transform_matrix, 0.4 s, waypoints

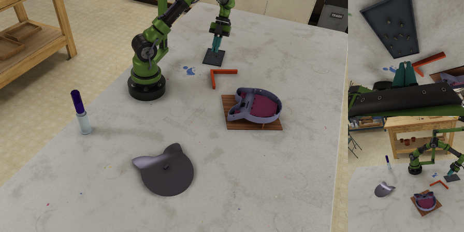R 192 345 74, 0 -47 -88, 100 6 -3, 6. Camera 542 -841 811, -31 64 -70, 90 44 1
matrix: -0.069 0.998 0.004 0.192 0.882 0.063 -0.467 0.345 -0.466 -0.029 -0.884 0.074; gripper: 0.006

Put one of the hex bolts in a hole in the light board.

matrix: -0.063 0.997 -0.050 0.223 0.998 0.061 -0.029 0.258 -0.026 -0.052 -0.998 0.091; gripper: 0.003
